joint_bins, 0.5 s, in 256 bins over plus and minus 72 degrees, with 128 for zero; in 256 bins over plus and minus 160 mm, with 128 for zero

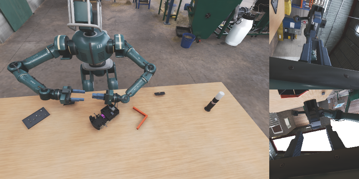R joints 78 56 -87 104 -21 41 96, 450 -63 188, 1 98 -21, -100 1 0, 53. L joints 71 43 -95 93 16 50 -34, 448 8 174, -8 -98 20, 0 21 98, 12. Torso joints 283. Base. Camera 1005 148 863, -64 15 -75, 16 99 6

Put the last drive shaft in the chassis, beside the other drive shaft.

128 128 128 128 128 128 128 122 128 128 128 128 128 128 128 21 128 128 183 128
